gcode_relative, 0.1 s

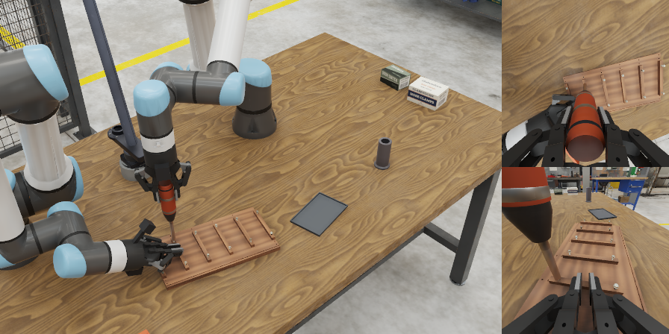R 380 -128 42, 9 90 -43, 99 -10 0, 10. L 340 -98 193, 0 1 -100, 50 87 1, 38. Camera 1312 -627 1140, -60 49 -63, 65 76 -2

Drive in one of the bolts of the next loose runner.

T1 G91 G1 X0.0 Y0.0 Z0.0 A0.0 B0.0 C0.0 S10.6
T2 G91 G1 X-0.3 Y0.0 Z-0.3 A0.0 B0.0 C0.0 S0.0
